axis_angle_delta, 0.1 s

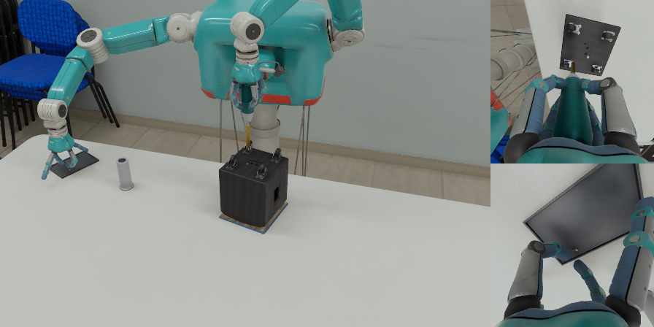R 362 -620 786, 0 0 -100, 28 96 0, 11, tips 0 -12 111, 96 0 109, 0 12 111, -96 0 109. L 400 21 1097, -1 0 -100, 79 61 0, 26, tips 0 20 122, 20 0 122, 0 -20 122, -21 0 122. Base. Camera 1589 264 1693, -82 -17 -55, -20 98 -1

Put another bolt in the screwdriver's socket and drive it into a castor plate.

right position: 0.0 0.0 0.0; gripper: 1.1; thumb: 0.0 0.0 0.0; index: 0.1 0.0 -0.1; middle: 0.0 0.0 0.0; ring: 0.1 0.0 0.1
left position: 0.1 0.1 -0.8; rotation: -0.25 -0.94 0.24 0.1; gripper: 1.1; thumb: 0.0 -3.0 -2.1; index: -4.1 0.3 -3.7; middle: 0.2 4.0 -3.3; ring: 4.1 0.3 -3.5
base: 0.0 0.0 0.0
